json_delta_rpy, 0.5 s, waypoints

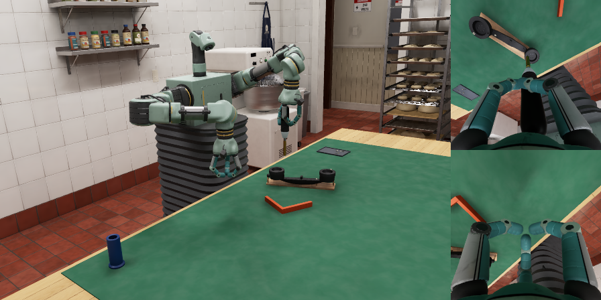R 448 -333 141, -1 0 -100, -100 -9 1, 12, tips 0 -14 132, 12 7 133, -12 7 133. L 515 -12 274, -7 0 -100, -7 -100 0, 28, tips 0 -8 138, -5 -16 143, -41 3 143. Base. Camera 1344 -1369 671, -62 72 -30, 76 64 -5

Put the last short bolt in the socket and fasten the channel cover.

{"right": {"position": {"x": 0.0, "y": 0.2, "z": 0.1}, "index": {"index_x": -0.4, "index_y": 0.0, "index_z": -0.1}, "middle": {"middle_x": -0.2, "middle_y": 0.0, "middle_z": -0.1}}, "left": {"position": {"x": 2.9, "y": 10.4, "z": -48.8}, "rotation": {"roll": 0.1, "pitch": 0.1, "yaw": 0.0}, "grip": 0.09, "thumb": {"thumb_x": 0.0, "thumb_y": -9.7, "thumb_z": -8.3}, "index": {"index_x": -22.3, "index_y": 31.6, "index_z": -28.4}, "middle": {"middle_x": 44.1, "middle_y": -1.5, "middle_z": -15.6}}}
